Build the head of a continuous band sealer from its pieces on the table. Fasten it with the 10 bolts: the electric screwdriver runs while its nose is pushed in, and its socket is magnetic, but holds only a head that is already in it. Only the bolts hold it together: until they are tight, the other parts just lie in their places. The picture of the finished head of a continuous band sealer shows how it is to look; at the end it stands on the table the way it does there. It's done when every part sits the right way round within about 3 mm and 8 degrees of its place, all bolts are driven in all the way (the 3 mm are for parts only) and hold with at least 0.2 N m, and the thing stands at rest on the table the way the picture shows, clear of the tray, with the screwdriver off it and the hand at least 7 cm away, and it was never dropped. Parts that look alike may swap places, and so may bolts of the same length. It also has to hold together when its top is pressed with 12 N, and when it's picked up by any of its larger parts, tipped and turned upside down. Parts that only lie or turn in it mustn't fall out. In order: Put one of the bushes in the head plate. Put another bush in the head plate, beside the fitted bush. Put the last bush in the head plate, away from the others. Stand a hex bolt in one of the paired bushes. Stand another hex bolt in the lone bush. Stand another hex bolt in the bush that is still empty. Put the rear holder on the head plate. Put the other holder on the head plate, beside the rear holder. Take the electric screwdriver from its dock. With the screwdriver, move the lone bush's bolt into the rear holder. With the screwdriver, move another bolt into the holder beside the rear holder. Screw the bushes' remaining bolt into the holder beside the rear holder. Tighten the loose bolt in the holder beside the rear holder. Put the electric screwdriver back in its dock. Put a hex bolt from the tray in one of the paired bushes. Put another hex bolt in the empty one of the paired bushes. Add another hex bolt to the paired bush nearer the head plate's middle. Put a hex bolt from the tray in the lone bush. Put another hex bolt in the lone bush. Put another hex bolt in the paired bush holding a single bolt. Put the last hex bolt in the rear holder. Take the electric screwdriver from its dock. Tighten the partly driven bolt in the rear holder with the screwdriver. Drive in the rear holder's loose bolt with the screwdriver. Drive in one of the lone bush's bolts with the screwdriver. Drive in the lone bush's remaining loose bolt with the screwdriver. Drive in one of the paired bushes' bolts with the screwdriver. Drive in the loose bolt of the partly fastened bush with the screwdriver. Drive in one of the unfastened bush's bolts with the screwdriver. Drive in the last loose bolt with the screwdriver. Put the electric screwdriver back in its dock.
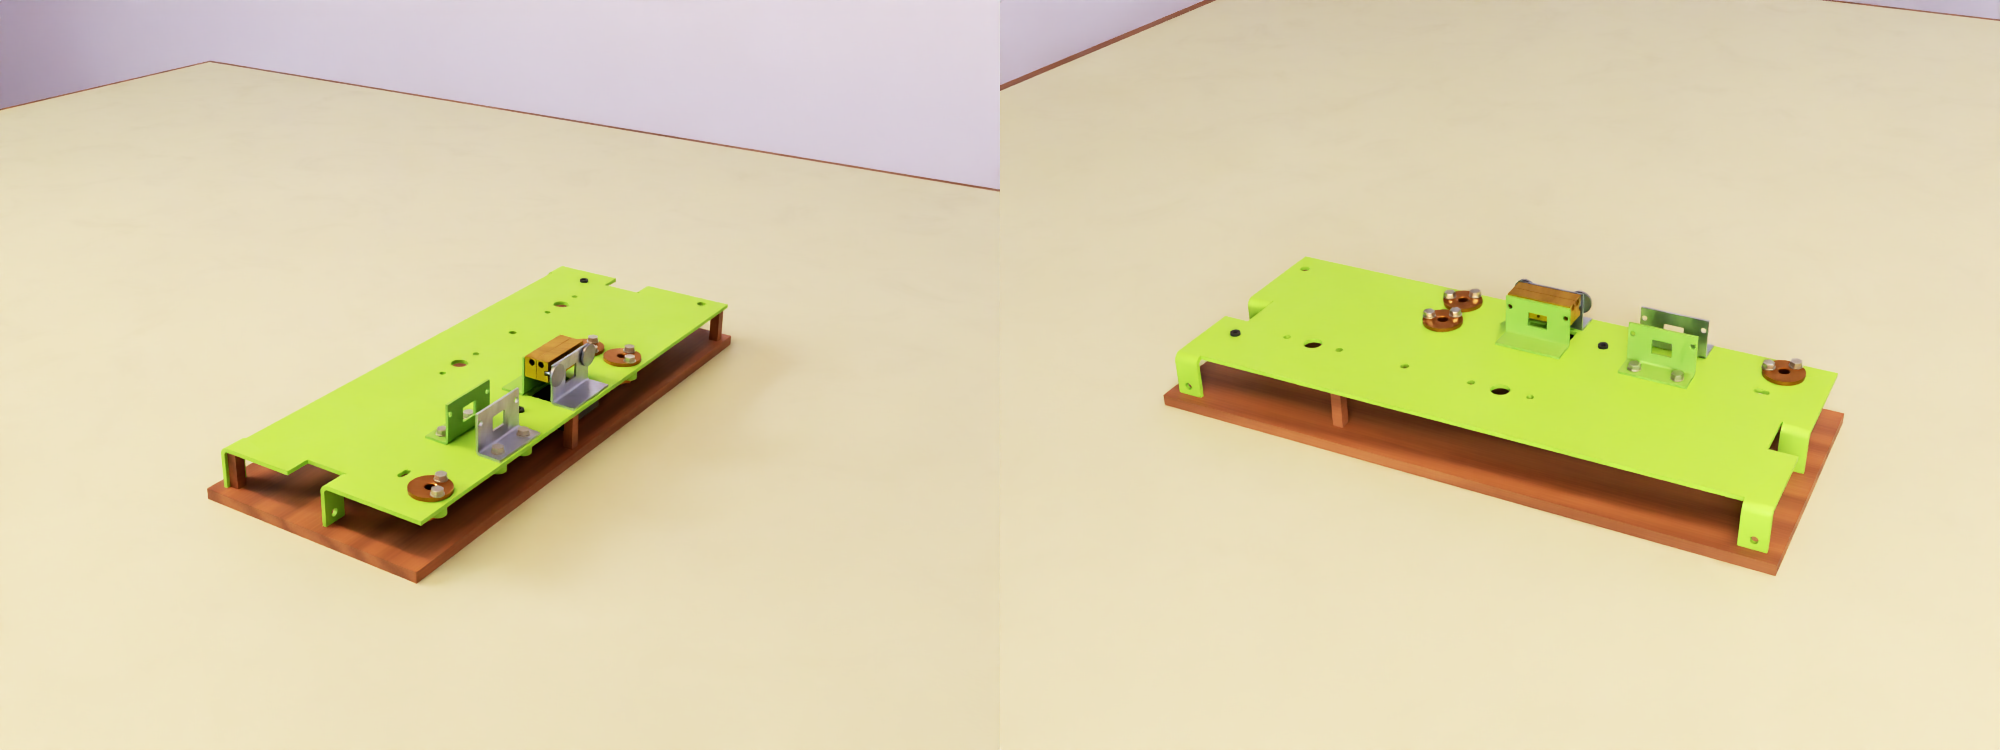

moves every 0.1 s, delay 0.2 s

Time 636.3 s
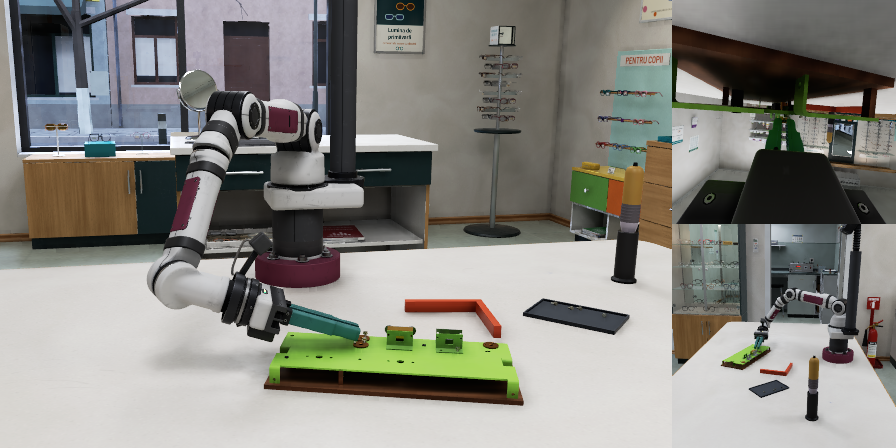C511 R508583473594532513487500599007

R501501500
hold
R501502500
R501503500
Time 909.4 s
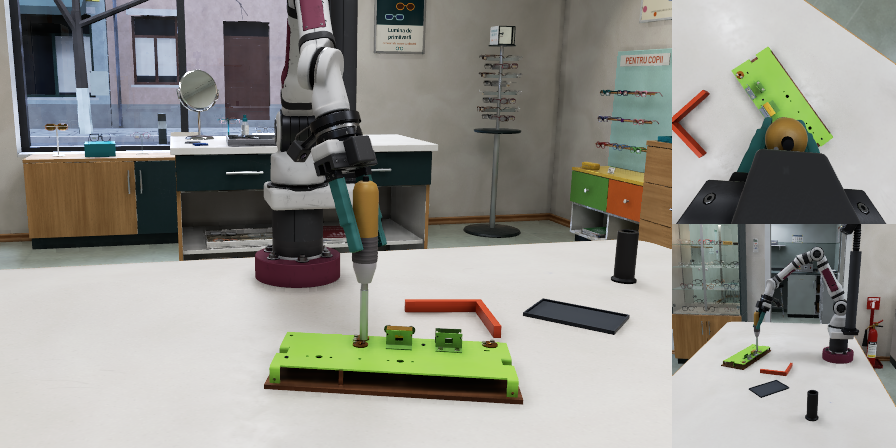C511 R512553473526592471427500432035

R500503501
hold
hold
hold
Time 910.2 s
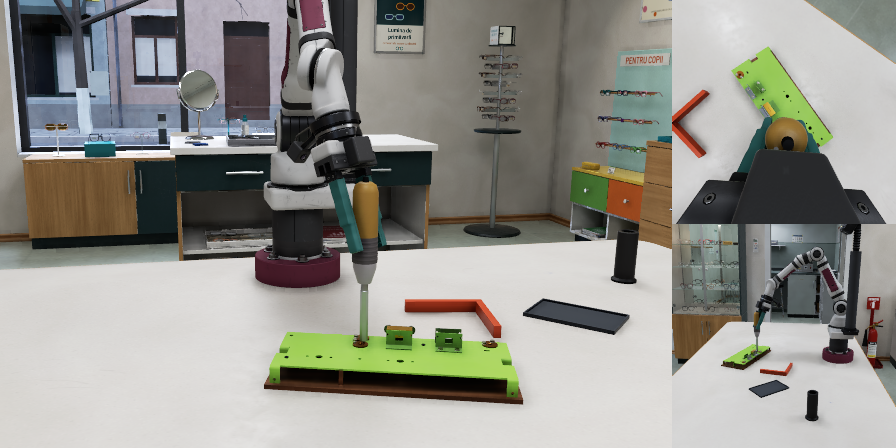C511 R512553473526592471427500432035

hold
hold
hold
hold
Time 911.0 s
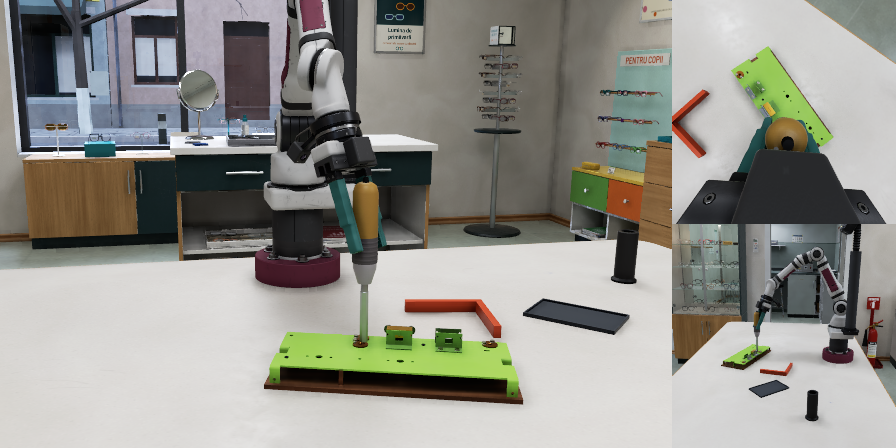C511 R512553473526592471427500432035

hold
hold
hold
hold
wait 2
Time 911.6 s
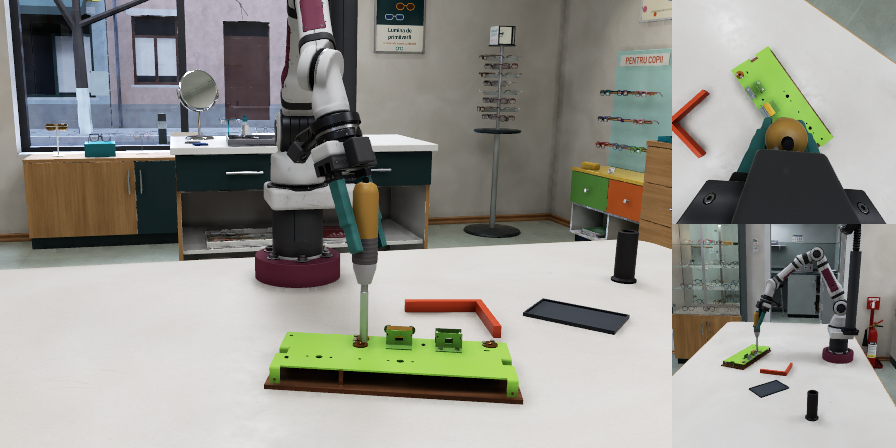C511 R512553473526592471427500432035

R500503500
hold
R500503500
R501504501
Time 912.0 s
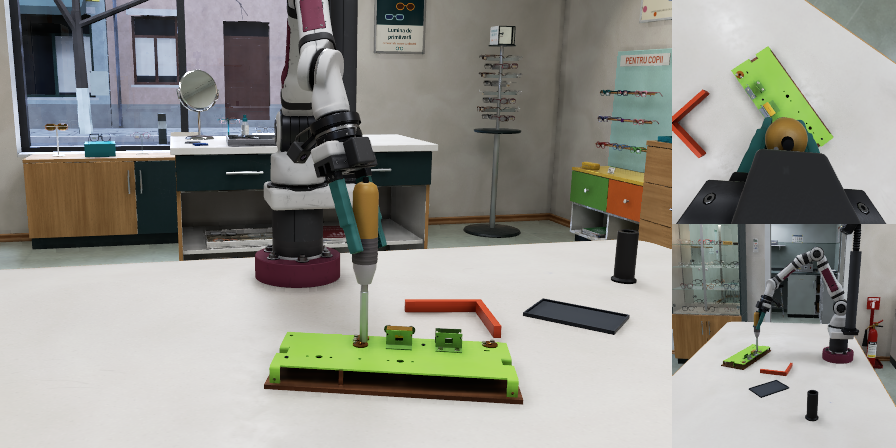C511 R512554473527592472427500432035

hold
hold
R500503500
hold
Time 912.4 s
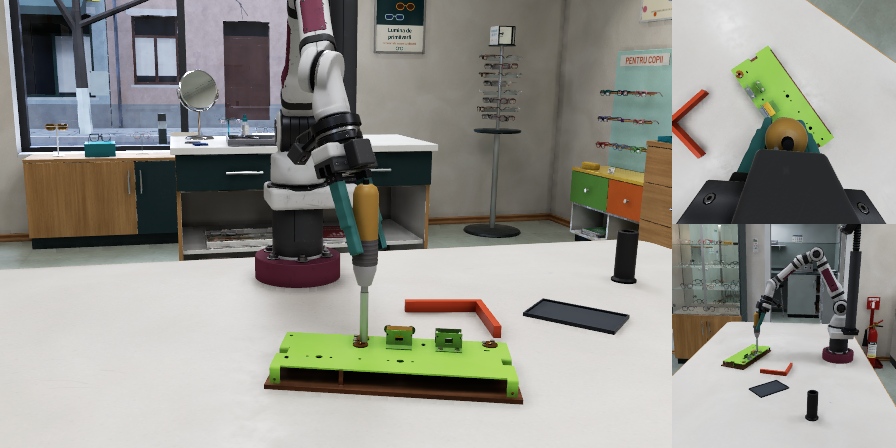C511 R512554473526592471427500432035

hold
hold
hold
hold
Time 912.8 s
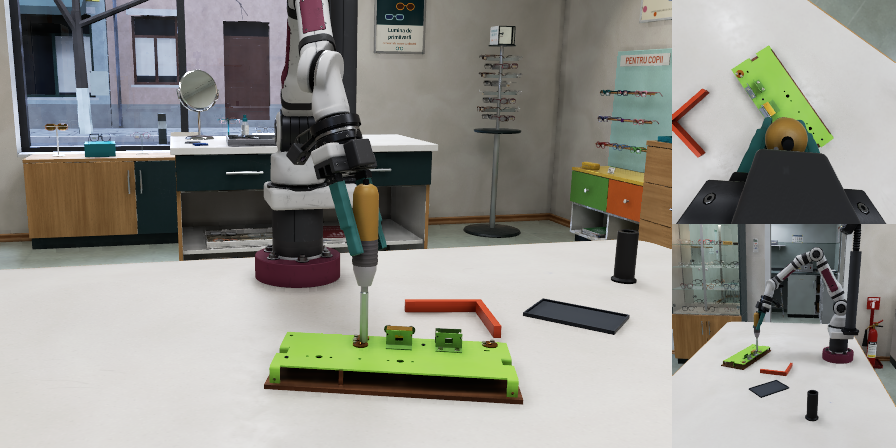C511 R512554473526592472427500432035

hold
hold
hold
hold
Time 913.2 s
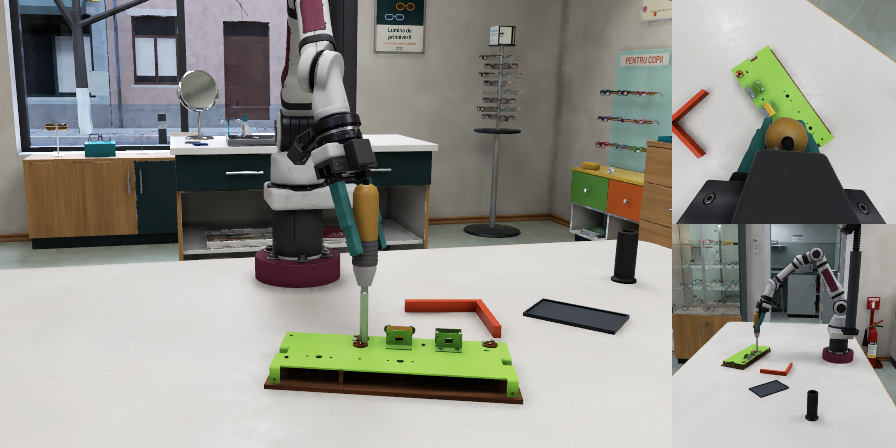C511 R512554473526592472427500432035

hold
hold
hold
hold
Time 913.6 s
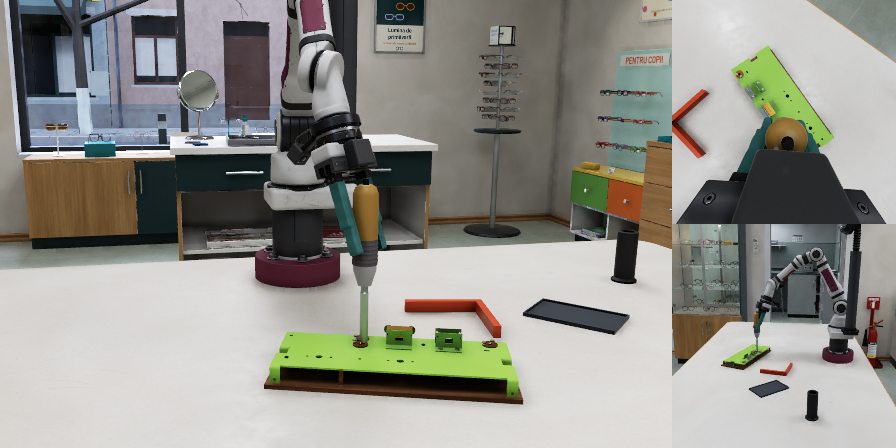C511 R512554473526592472427500432035

hold
hold
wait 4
R500501501
R500500500
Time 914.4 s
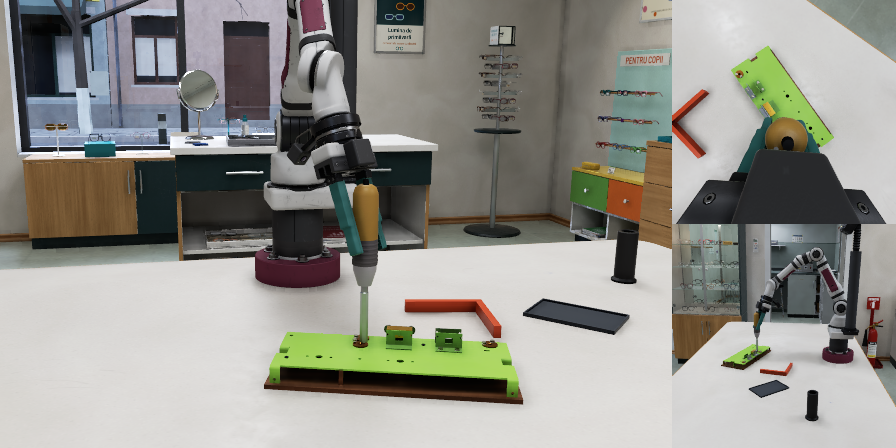C511 R512554473526592472427500432035

R499499500
R499497500
R500494499
R500491498
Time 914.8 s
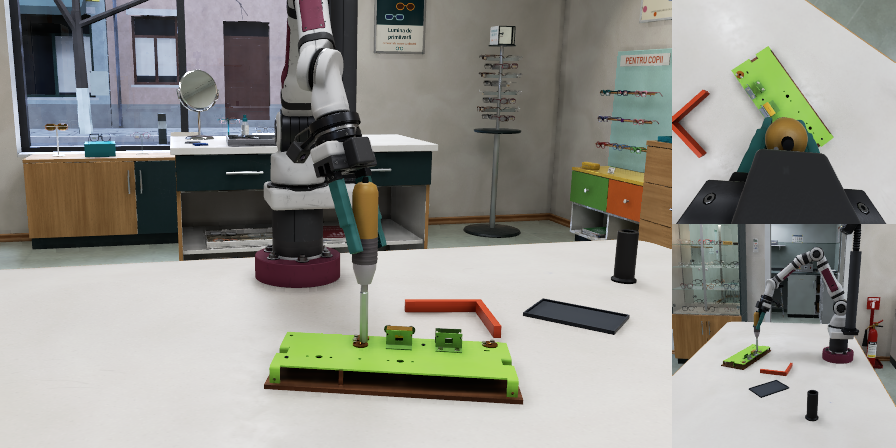C511 R512553473527592472427500432035

R499490496
R498494495
R498497495
R498499496
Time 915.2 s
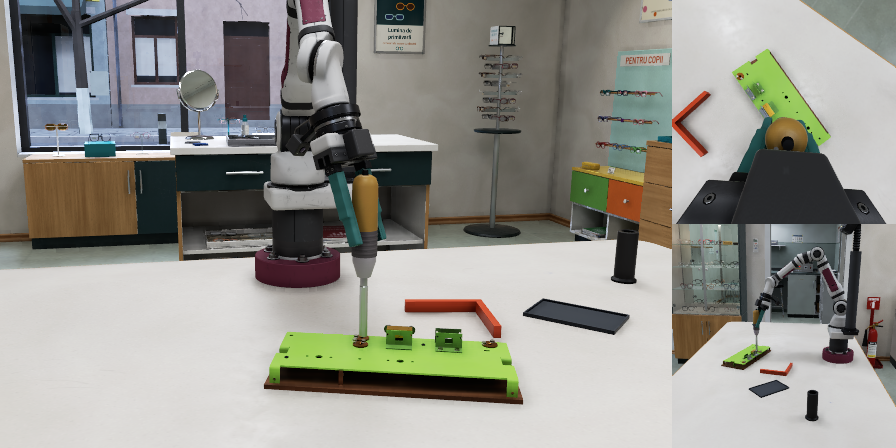C511 R511550471526592472427500432035

R498500497
R498500498
hold
R500499499
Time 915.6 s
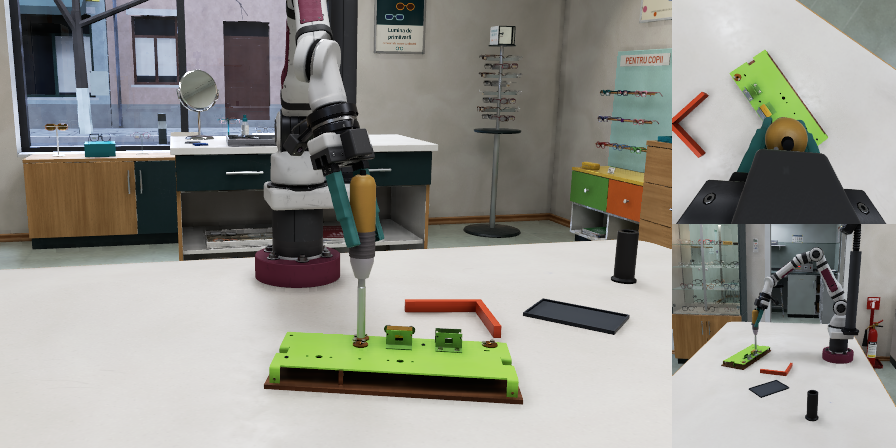C511 R511551470526592472427500432035

hold
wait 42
R499499501
R497499502
R495499503
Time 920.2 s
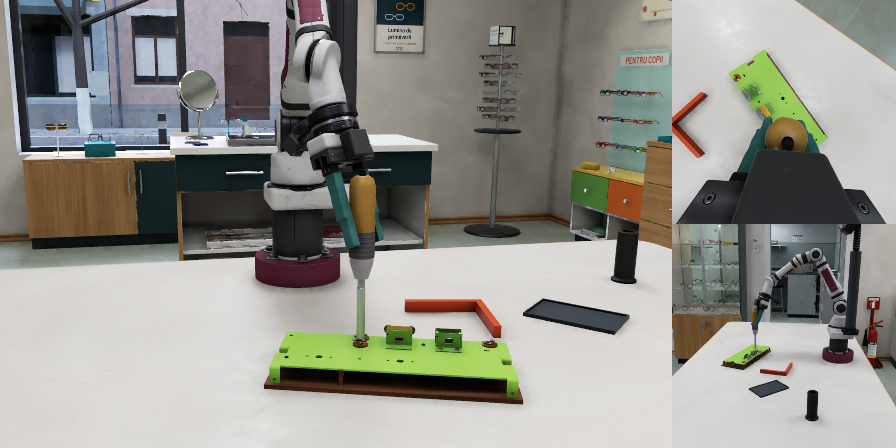C511 R511551470526592472427500432035

R495499504
R495500503
R497501502
R500501501
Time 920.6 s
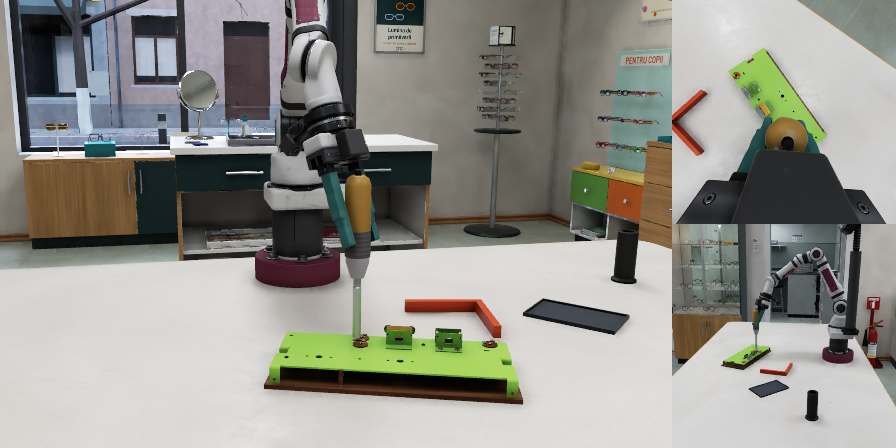C511 R509551471526592472427500432035

R501502501
R500502500
R500502500
R500503500
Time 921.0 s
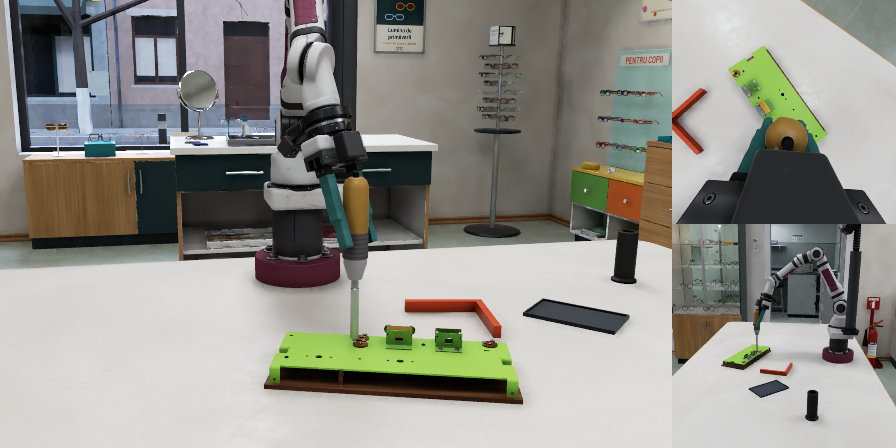C511 R509552471527592472427500432035

R500502500
R499503500
R500504500
R500504500
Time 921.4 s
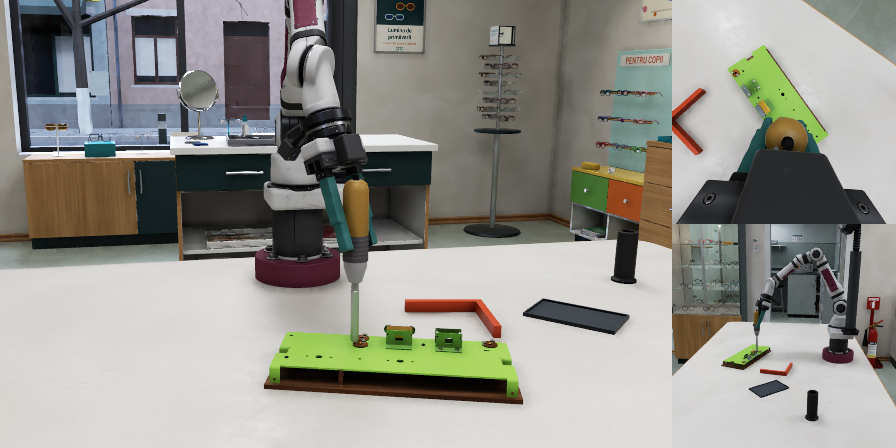C511 R509552471527592472427500432035

R500504500
hold
hold
R500504500
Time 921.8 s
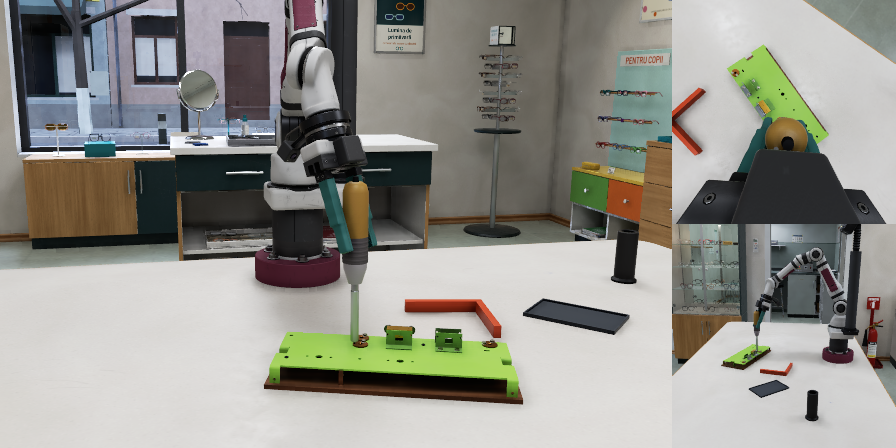C511 R509553471527592472427501432035

hold
hold
hold
hold
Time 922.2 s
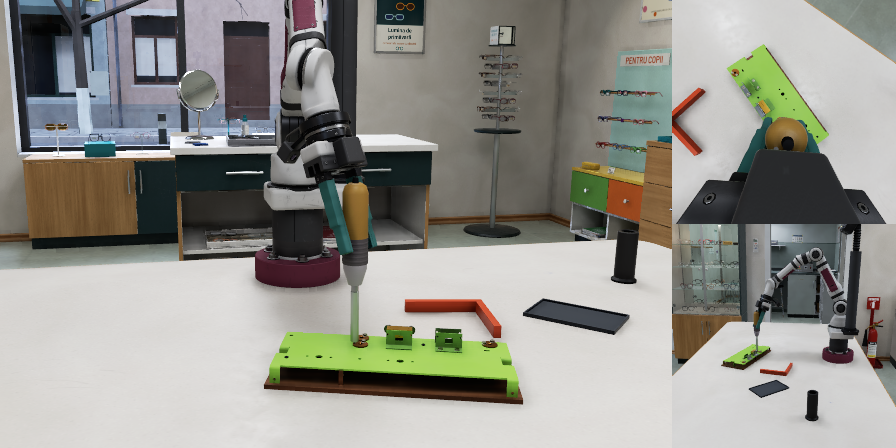C511 R509553471527592472427501432035

hold
R500503501
hold
hold
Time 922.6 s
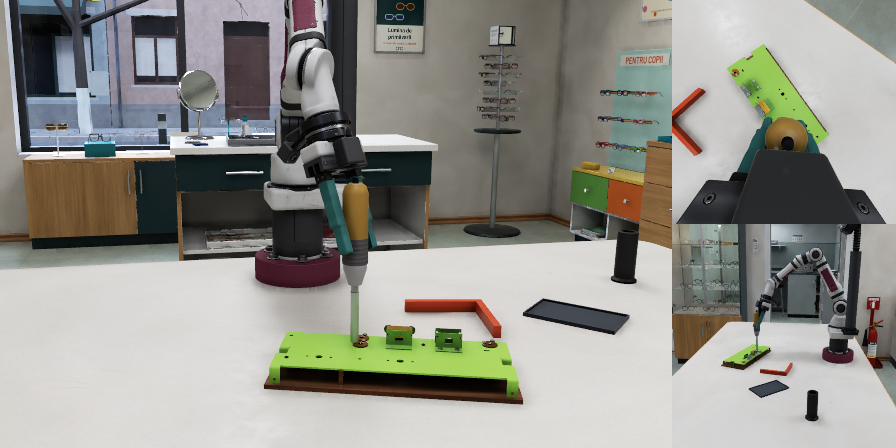C511 R509553471527592472427501432035

hold
R500503500
hold
R500504500
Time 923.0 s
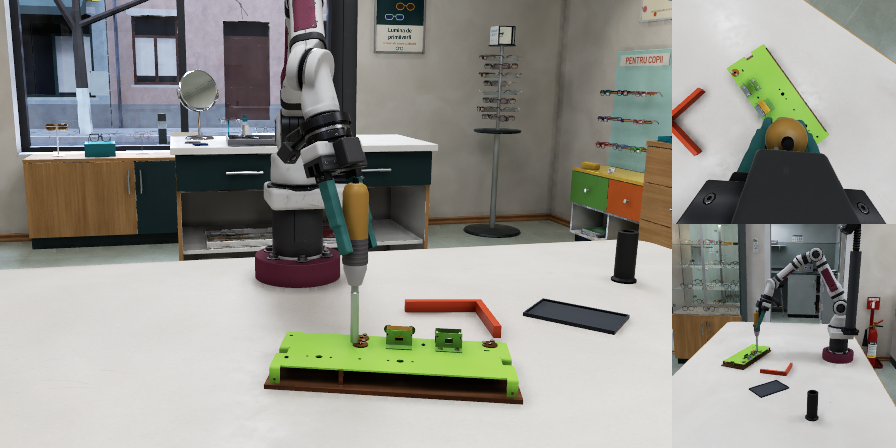C511 R509553471527592472427500432035

hold
R500504500
hold
R501504501
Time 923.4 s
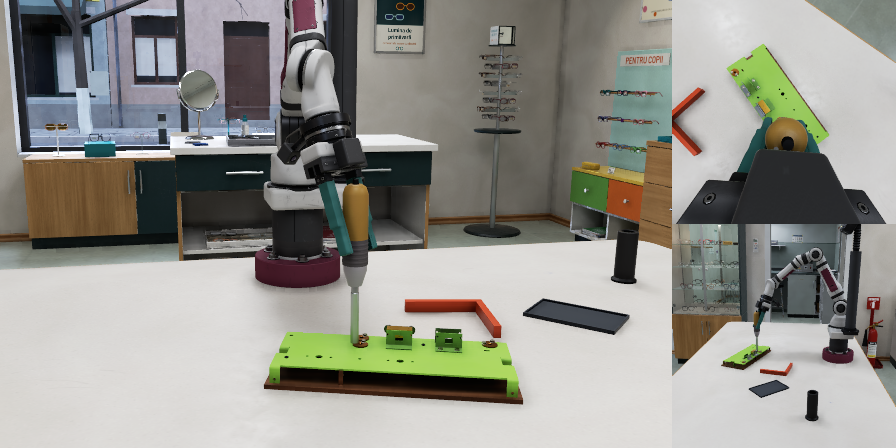C511 R509554471527592472427500432035

hold
hold
hold
hold
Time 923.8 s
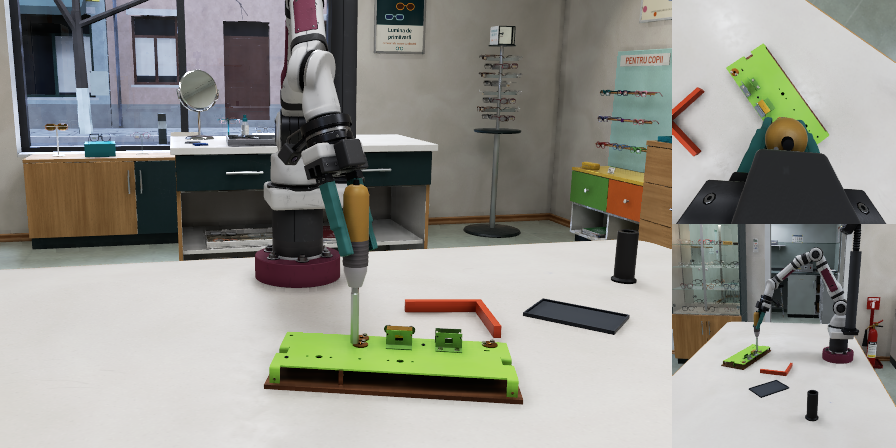C511 R509554471526592472427500432035

hold
hold
hold
hold
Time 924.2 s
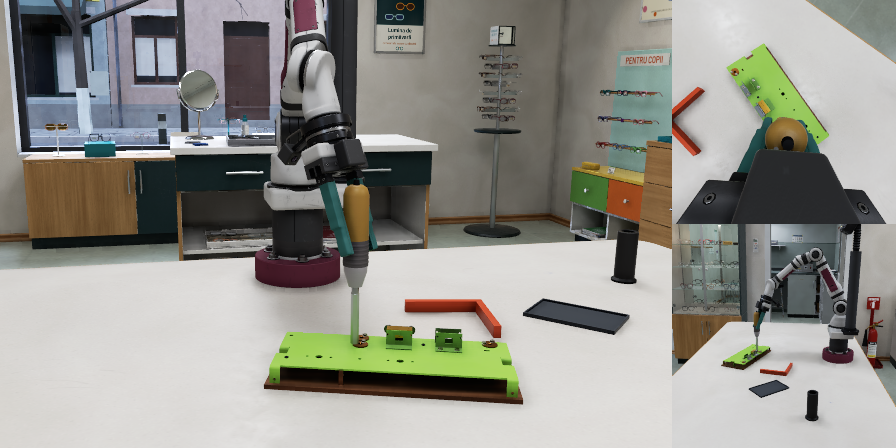C511 R509554471526592472427500432035

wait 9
R501502500
R501501500
R500500500
R500498501
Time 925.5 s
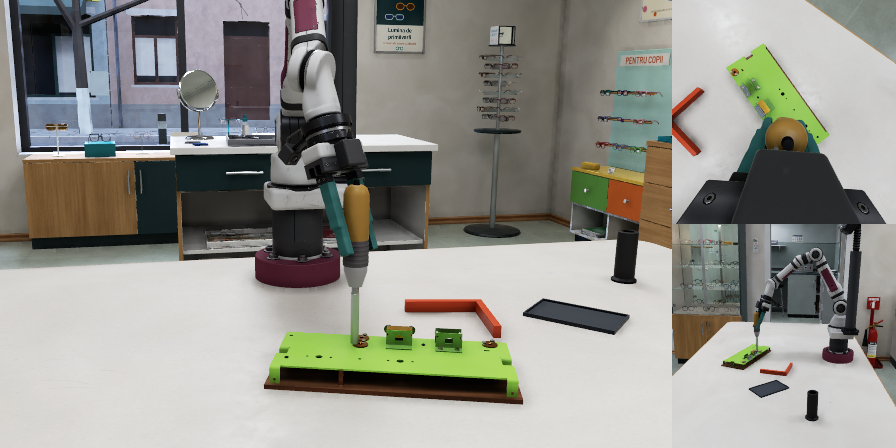C511 R509554471526592472427500432035

R500495500
R501491500
R502482501
R505476502
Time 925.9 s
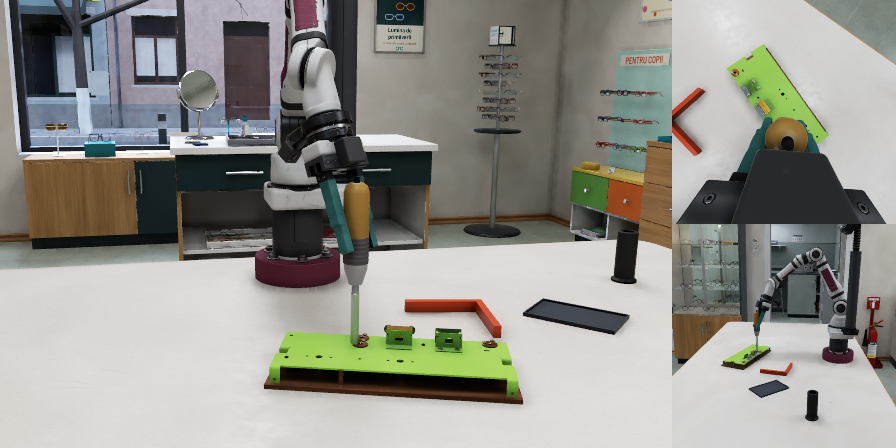C511 R509553471526592472427500432035

R519475505500497500500
R534477510501494500500
R544482514501492500500
R548487517501492500500
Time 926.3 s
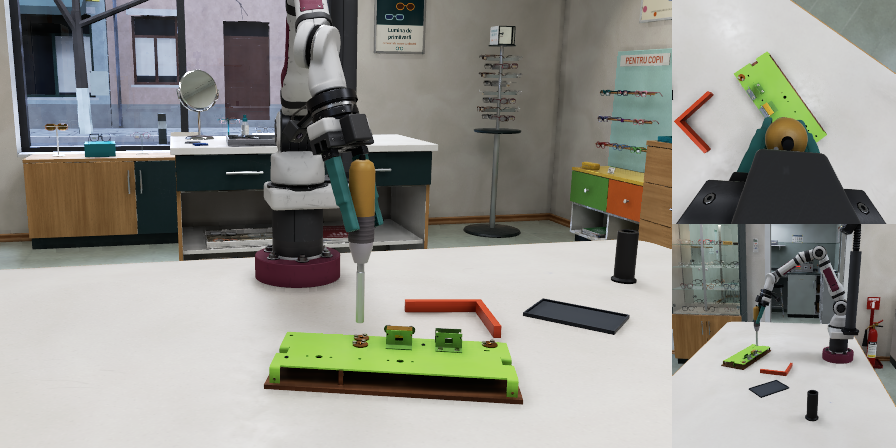C511 R514544473527592473428500430035

R549491518501492499500
R549492520501491499500
R548492521501491499500
R548492522501491500500
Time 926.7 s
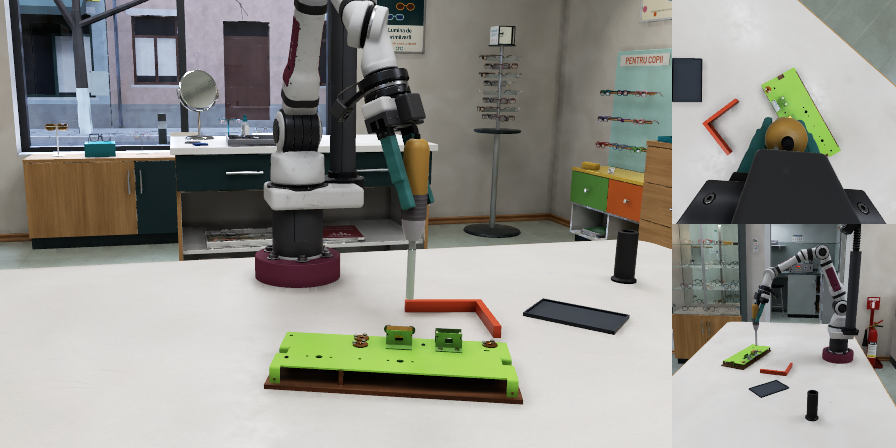C511 R534539480529593477437500423035

R549492523501491500500
R550492525501492499500
R549492528501492499500
R548492529500492499500
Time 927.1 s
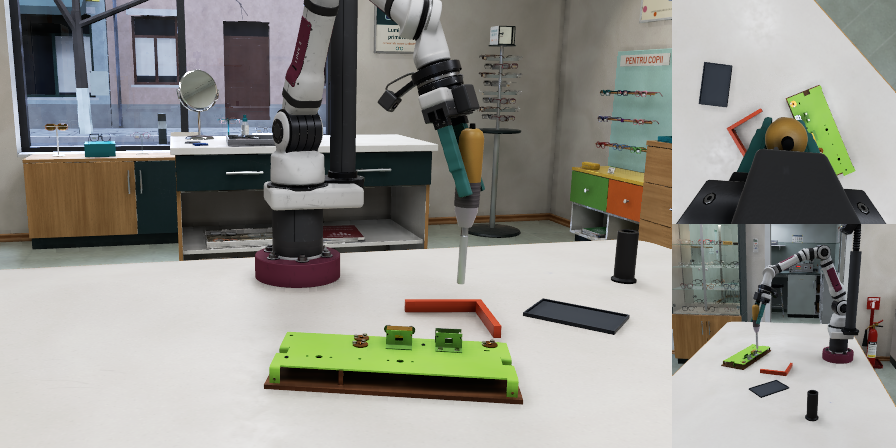C511 R554536489530594482447501415035

R548494531500492499500
R547495531500492499500
R546495532500492499500
R544496533500493499500
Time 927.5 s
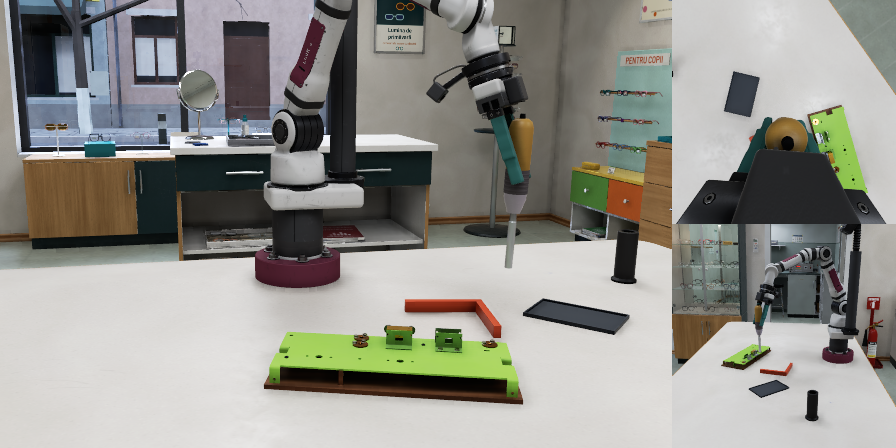C511 R574533501532594485456500410035

R543495534500493499500
R542495535500493499500
R541495536500493498500
R540495537500494498500
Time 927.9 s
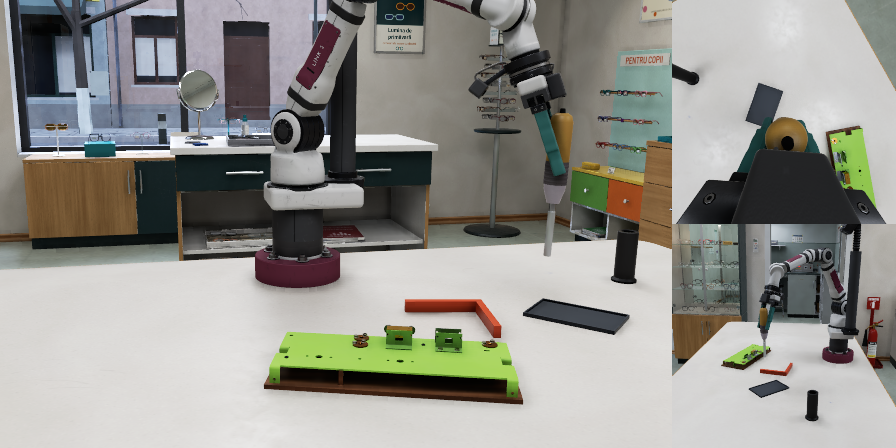C511 R592531515533594488465500406035

R539496538500494498500
R537496539500494498500
R536497541500495497500
R537498543500495497500
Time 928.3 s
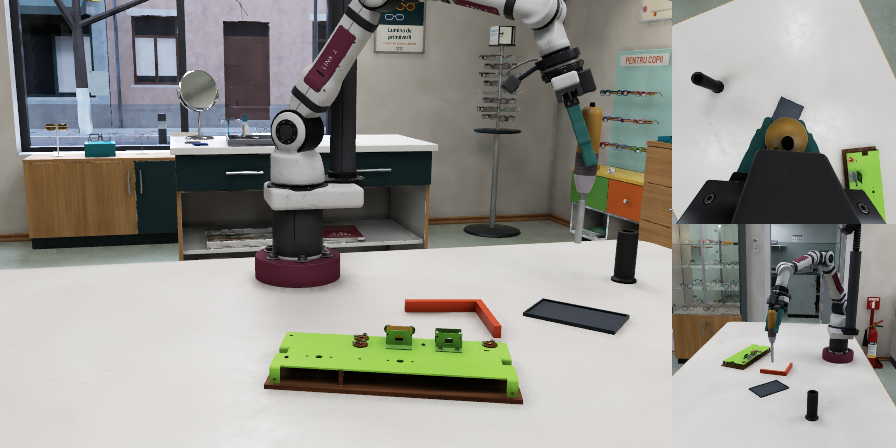C511 R608530530535593490473500404035

R536498544500495497500
R534498544500495497500
R533499544500496496500
R532501544500496496500
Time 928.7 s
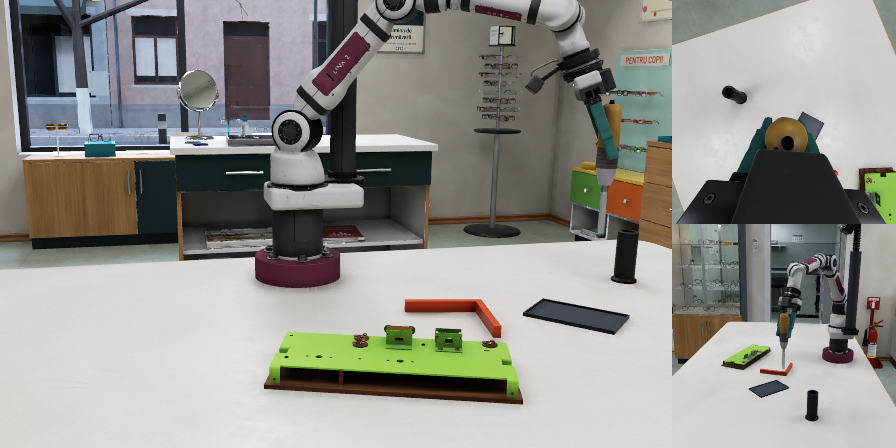C511 R622529547538592492479500402035

R529501544500496496500
R525500542500497496500
R521499536500498496500
R516499528501498497500
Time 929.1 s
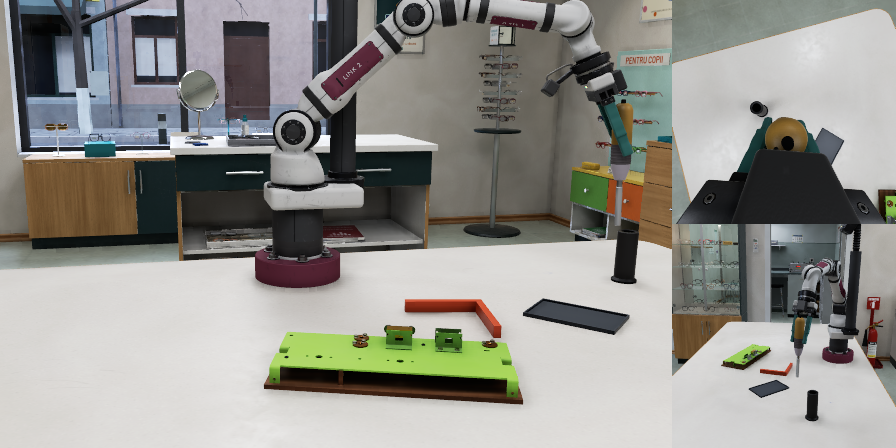C511 R635529565543590493485500401035

R512499520501498498500
R508499514
R506499510500499498500
R504499506
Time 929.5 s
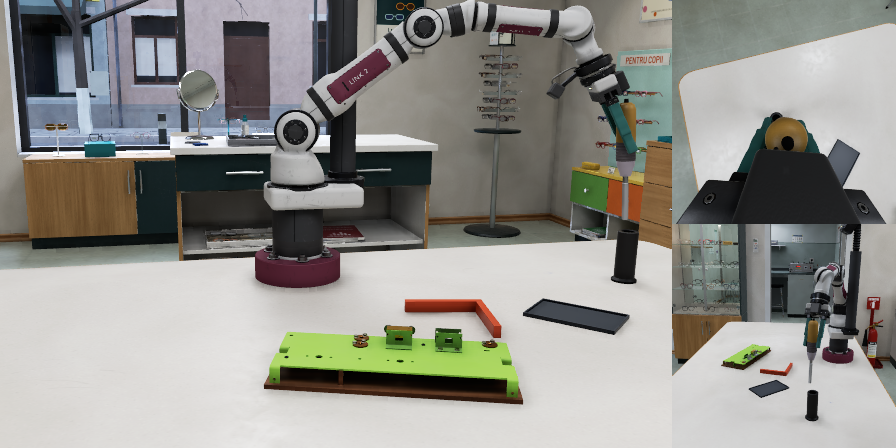C511 R640529575545589494486501401035

R503502503
R503506500500500501500
R504511499
R504515499500500502500
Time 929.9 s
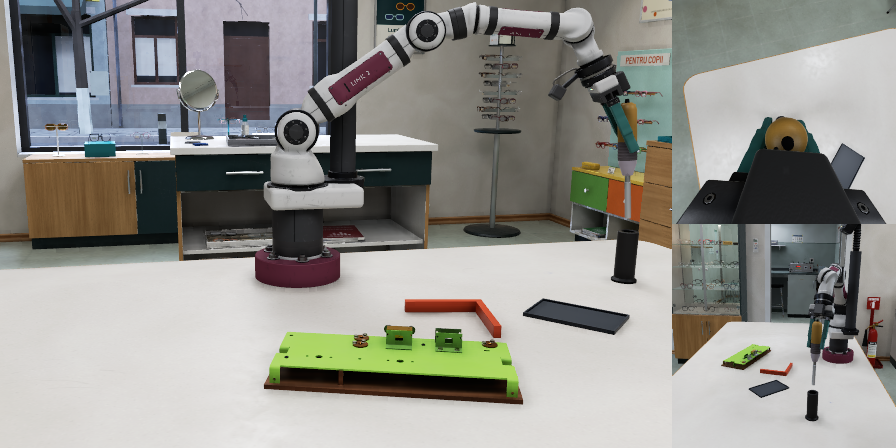C511 R642530578547588495487501401035

R504518500500500502500
R504520501500500502500
R504519501500500502500
R503519500500500502500
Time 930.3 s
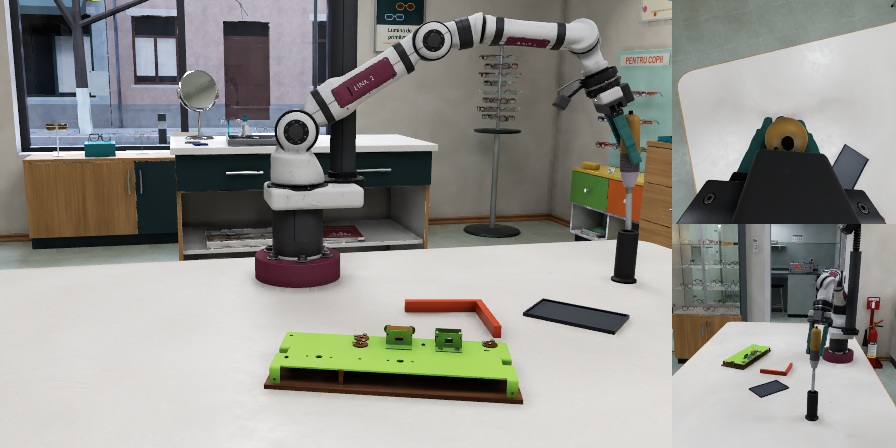C511 R644536578544590495487501401035

R503520500500500502500
R503521500500500502500
R503519500500500502500
R502517500500500502500
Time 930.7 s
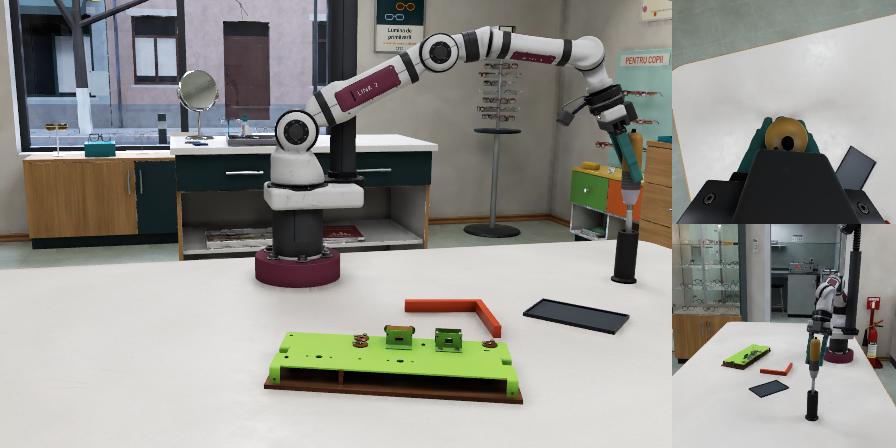C511 R646546578541591495487500401035

R501514500
R501512500500500501500
R500510500
R500508500500500501500
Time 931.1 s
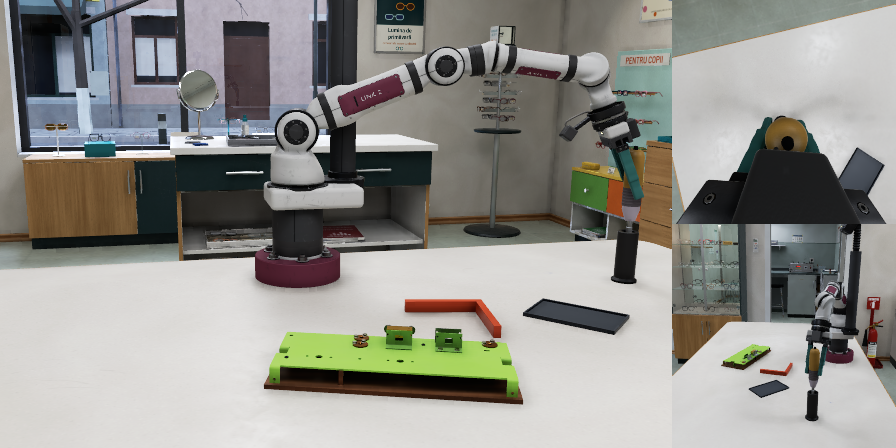C511 R647553578539592495487500401035

R500505501
hold
hold
hold
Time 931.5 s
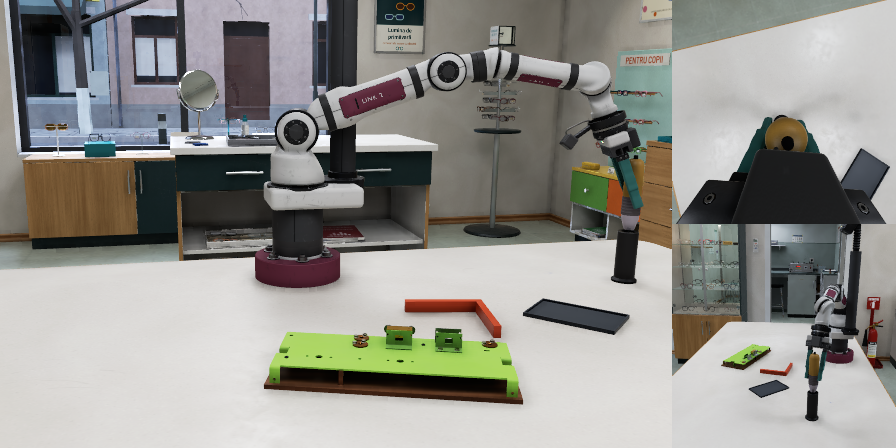C511 R647557578538593495487500401035

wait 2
R500499499
R499502499
R499504499
R499504499
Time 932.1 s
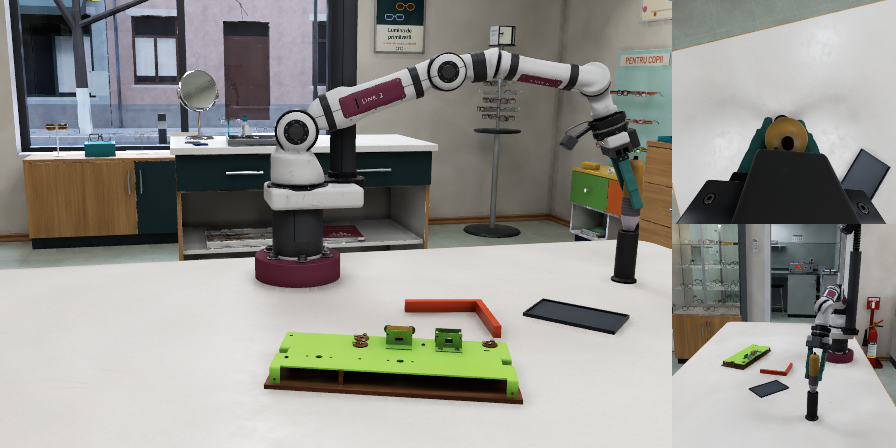C511 R647557578538592495487500401035

R500503499
R500502499
R500502499
hold
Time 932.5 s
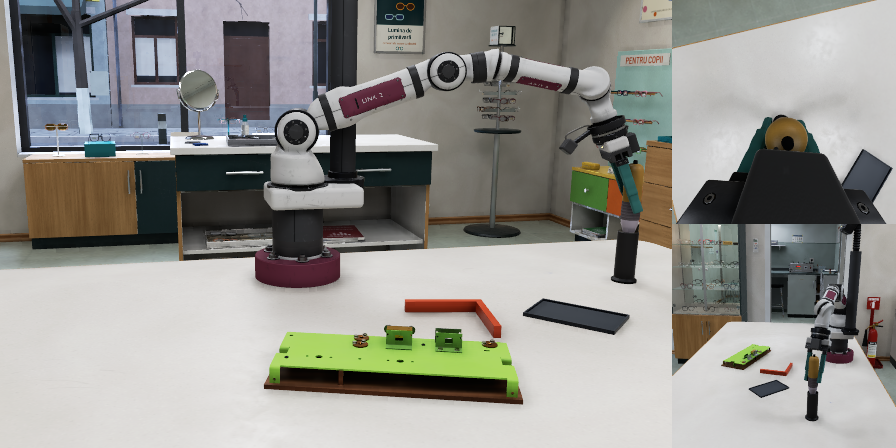C511 R647559578538593495487500401035

R500501499500500500500
R500501499
R500501499
hold
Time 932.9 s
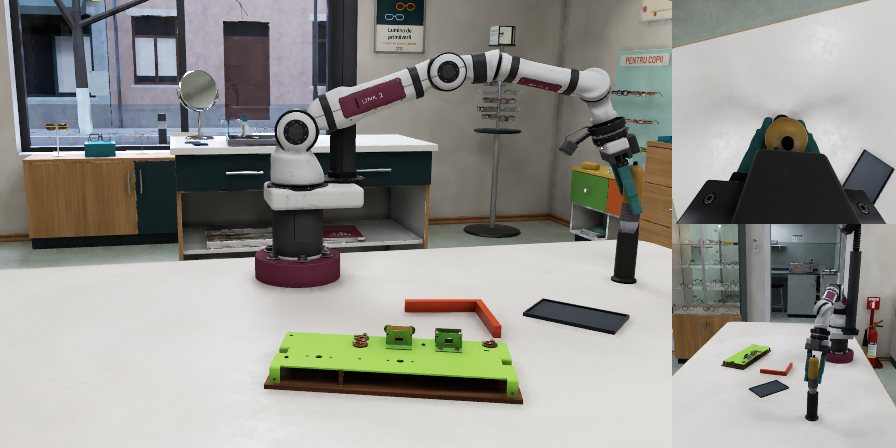C511 R646559578538593496487501401035

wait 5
R500501499500500500522
hold
hold
hold
hold
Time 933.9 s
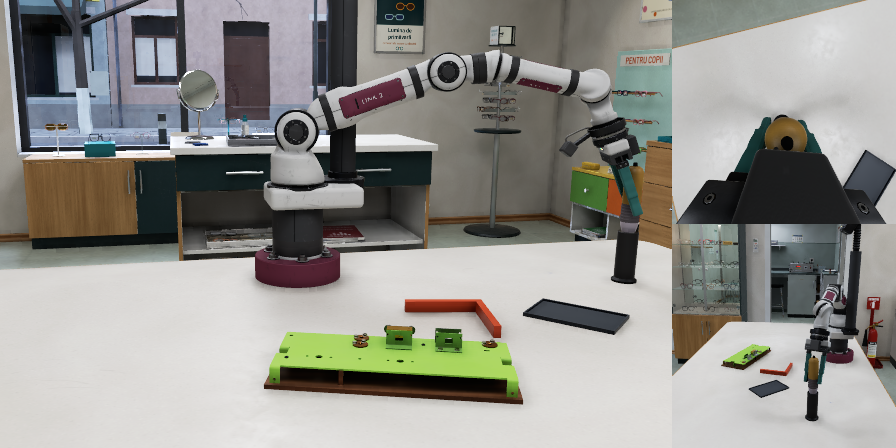C511 R646560578538593496487501401053

hold
R499500500
R497499500
R495498500
R493496500
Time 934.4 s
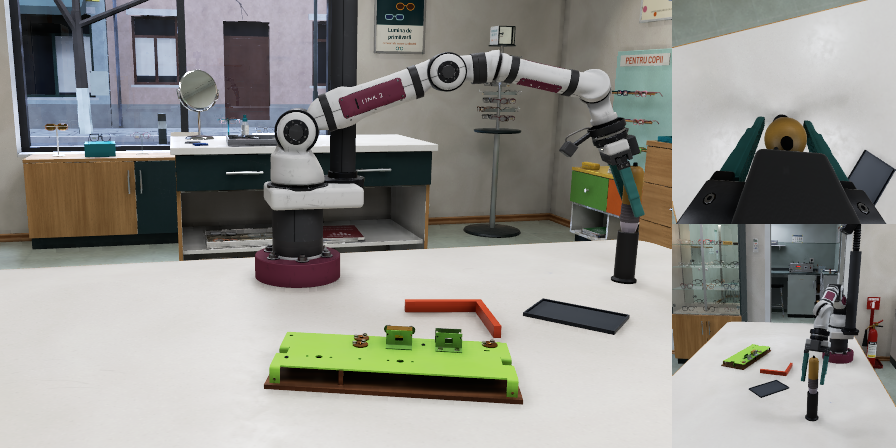C511 R646560578538593496487501401057

R488494501
R482492502
R478490503
R476488503
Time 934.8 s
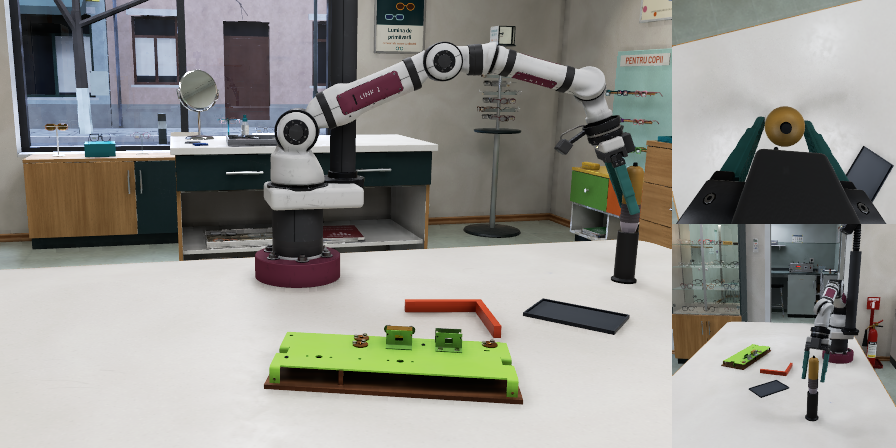C511 R642558578538592496487501401057

R477489503
R480491503
R484494503
R488496502
